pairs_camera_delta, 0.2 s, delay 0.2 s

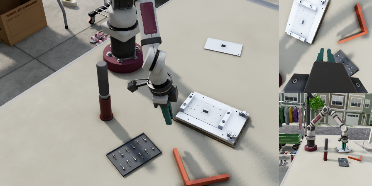R 92 78 976, 22 67 71, -24 75 -62, 12. Camera 821, 1 -72 -69

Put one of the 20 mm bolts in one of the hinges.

position x=-70 y=+22 z=+1 rotation rx=-0.7 ry=+13.2 rz=+23.8
